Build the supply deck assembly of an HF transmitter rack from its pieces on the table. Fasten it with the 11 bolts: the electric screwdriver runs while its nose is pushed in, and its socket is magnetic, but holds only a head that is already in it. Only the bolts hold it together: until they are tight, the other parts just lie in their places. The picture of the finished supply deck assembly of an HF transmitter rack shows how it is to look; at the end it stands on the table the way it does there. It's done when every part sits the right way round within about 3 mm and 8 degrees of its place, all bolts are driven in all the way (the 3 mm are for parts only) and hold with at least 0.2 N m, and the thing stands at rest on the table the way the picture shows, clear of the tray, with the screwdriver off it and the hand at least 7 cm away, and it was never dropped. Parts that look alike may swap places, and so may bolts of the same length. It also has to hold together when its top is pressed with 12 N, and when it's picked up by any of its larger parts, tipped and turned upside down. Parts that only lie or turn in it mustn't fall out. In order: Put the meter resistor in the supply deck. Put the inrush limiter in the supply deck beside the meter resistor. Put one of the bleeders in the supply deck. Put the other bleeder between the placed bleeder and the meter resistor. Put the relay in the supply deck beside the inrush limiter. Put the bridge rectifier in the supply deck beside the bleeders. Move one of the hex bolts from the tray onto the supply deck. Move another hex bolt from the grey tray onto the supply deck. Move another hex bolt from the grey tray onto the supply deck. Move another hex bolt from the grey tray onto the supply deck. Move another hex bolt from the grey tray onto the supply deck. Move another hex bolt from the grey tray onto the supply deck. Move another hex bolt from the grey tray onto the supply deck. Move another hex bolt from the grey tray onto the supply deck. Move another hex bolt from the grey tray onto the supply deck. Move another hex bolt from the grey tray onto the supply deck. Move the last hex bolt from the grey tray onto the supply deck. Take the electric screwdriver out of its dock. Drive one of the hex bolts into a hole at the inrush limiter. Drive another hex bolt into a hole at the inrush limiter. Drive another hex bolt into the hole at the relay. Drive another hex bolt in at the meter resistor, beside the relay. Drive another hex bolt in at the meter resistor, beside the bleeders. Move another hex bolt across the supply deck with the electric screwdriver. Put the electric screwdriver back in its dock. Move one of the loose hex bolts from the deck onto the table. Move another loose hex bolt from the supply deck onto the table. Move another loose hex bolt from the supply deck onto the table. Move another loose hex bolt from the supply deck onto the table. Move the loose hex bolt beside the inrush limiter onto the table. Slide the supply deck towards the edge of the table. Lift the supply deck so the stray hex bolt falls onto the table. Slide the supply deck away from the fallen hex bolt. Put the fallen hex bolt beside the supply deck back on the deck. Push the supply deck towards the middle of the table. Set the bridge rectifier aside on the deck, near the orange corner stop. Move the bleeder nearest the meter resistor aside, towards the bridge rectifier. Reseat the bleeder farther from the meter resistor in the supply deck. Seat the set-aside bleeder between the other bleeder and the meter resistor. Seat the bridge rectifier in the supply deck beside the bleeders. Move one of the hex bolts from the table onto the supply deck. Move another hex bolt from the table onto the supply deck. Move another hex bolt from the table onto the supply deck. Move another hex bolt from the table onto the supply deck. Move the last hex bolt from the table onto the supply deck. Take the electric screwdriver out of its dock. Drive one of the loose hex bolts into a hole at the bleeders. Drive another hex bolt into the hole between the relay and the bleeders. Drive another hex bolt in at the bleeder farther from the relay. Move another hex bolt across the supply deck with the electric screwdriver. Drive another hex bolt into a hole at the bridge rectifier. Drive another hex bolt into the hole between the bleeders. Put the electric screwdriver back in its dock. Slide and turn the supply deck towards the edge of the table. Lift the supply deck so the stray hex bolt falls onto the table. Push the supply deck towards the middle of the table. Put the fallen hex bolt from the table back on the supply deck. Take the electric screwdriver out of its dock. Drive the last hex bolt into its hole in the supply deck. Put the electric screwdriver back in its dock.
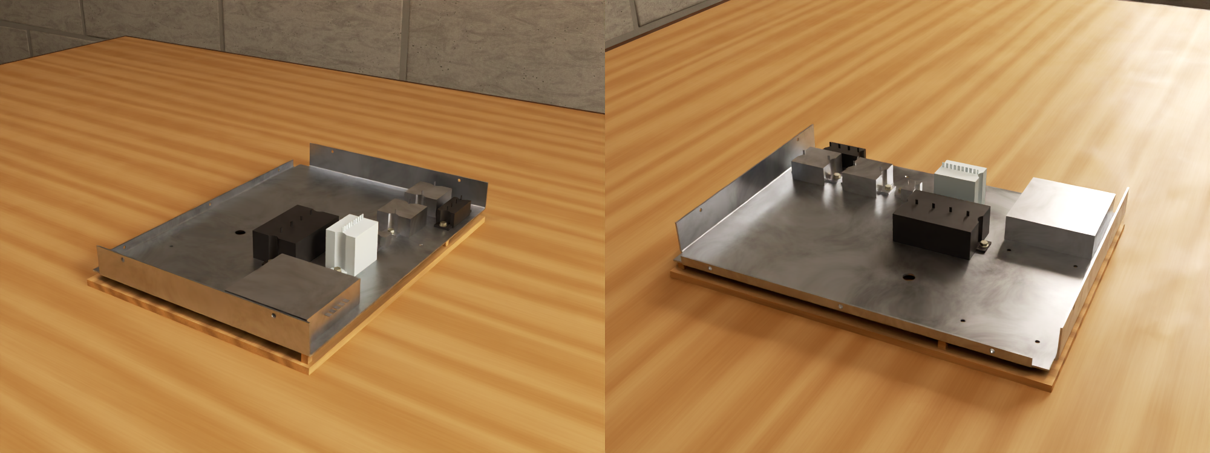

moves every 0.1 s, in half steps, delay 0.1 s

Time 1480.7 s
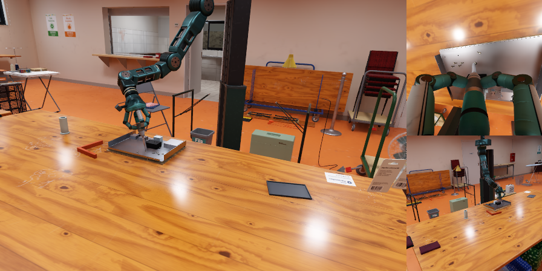C520 R435597525524597489456520588024t500479635i518510634m483510634e460524588

R495496504i484483483m508497495
R493498504i484483483m508497495
R490498503i484483483m508497495
R490498503i484483483m508497495
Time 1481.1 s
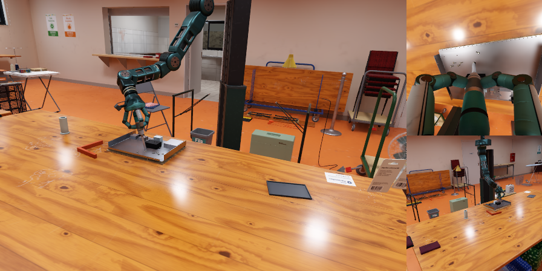C520 R433596525523597489456520588024t500479635i518510634m483510634e460524588

R491500505i484483483m508497495
R493504504i484483483m508497495
Ri484483483m508497495
R498500501i484483483m508497495
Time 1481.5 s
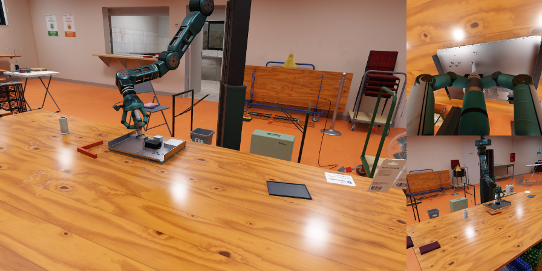C520 R432597526524597489456520588024t500479635i518510634m483510634e458523588

Ri484483483m508497495
Ri484483483m508497495
Ri484483483m508497495
Ri484483483m508497495
Ri484483483m508497495
Ri484483483m508497496
Ri484483483m508497496
Ri484483483m508497495
Ri484483483m508497495
Ri484483483m508497495
Ri484483483m508497496
Ri484483483m508497496
Ri484483483m508497496
Ri484483483m508497495
Ri484483483m508497495
Ri484483483m508498495
R500500500i484483483m508498496
R500504500500498500500i484483483m508498496
R498504501i484483483m508498496
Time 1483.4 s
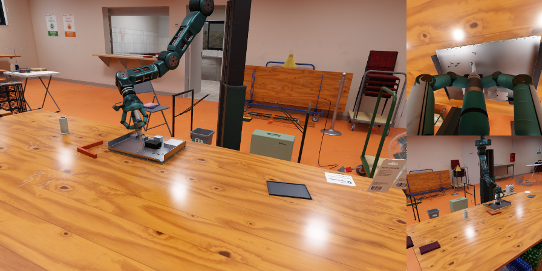C520 R431597526524597489456520588024t500479635i518510634m483510634e458523587

R498502501i484483483m508498496
Ri485483483m508498496
Ri485483483m508498496
Ri485483483m508498496
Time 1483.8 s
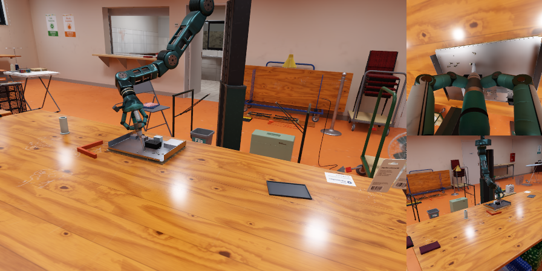C520 R431598526524597490455520587024t500479635i518510634m483510634e457522587

Ri485483483m508498496
Ri485483483m508498496
Ri485483483m508498496
Ri485483483m508498496
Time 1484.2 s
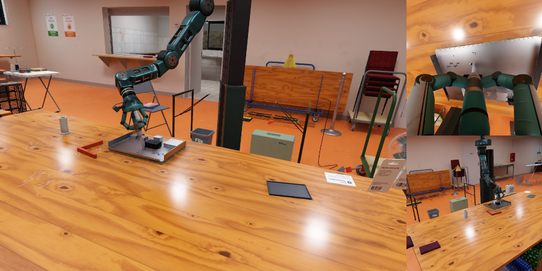C520 R431598526524597490456520587024t500479635i518510634m483510634e457522587

Ri485483483m508498496
Ri485483483m508498496
Ri485483483m508498496
Ri485483483m508498496
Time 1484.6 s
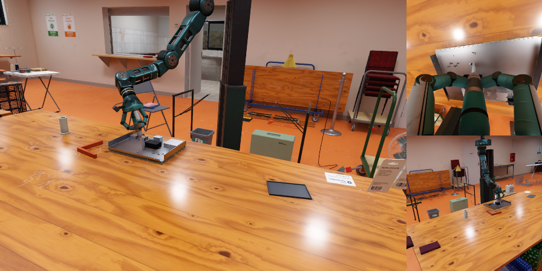C520 R431598526524597490456520587024t500479635i518510634m483510634e457522587

Ri485483483m508498496
Ri485483483m508498496
Ri485483483m508498496
Ri485483483m508498496
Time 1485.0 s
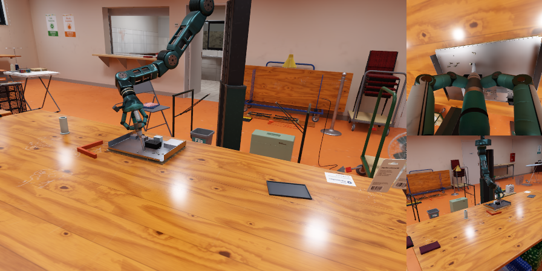C520 R431598526524597490456520587024t500479635i518510634m483510634e457522587

Ri485483483m508498496
Ri485483483m508498496
Ri485483483m508498496
Ri485483483m508498496
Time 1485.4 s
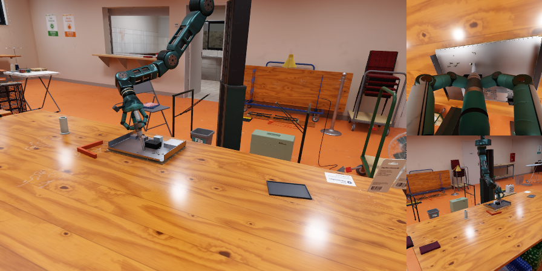C520 R431598526524597490456520587024t500479635i518510634m483510634e457522587

R500498497i485483483m508498496
R500496497i485483483m508498496
R503496497i485483483m508498496
R506496498i485483483m508498496
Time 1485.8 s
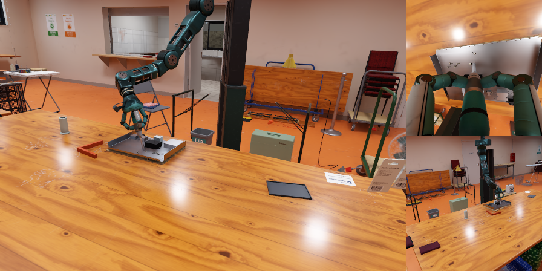C520 R431598526524597490456520587024t500479635i518510634m483510634e457522587

R506498498i485483483m508498496
R506498498i485483483m508498496
R506500498i485483483m508498496
R506500498i485483483m508498496
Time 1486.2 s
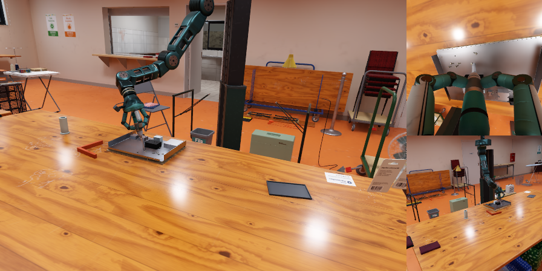C520 R432597526524597490456520587024t500479635i518510634m483510634e458523587

R506500498i485483483m508498496
R506500498i485483483m508498496
Ri485483483m508498496
R504500499i485483483m508498496
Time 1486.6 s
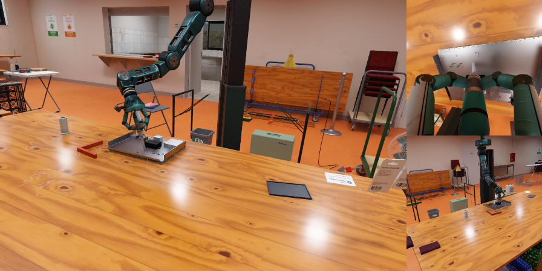C520 R433597525523597490455520587024t500479635i518510634m483510634e459523587

R504500499i485483483m508498496
R506500498i485483483m508498496
Ri485483483m508498496
R504498499502504499500i485483484m508498496
